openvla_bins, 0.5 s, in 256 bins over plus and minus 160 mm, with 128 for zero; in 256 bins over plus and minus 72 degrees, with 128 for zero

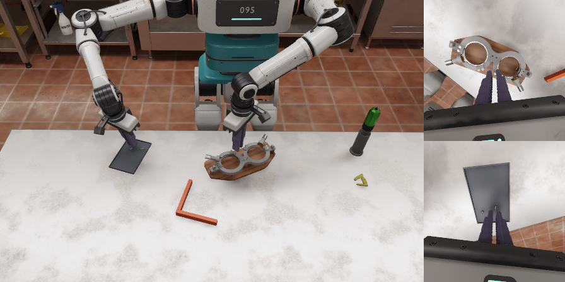R -286 4 1276, 11 53 84, -85 -39 36, 8. L 87 14 1196, -2 65 76, -58 61 -54, 10. Base. Camera 984, 0 -67 -74

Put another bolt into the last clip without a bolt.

127 134 135 128 128 128 18 128 128 128 128 128 128 20 128 128 128
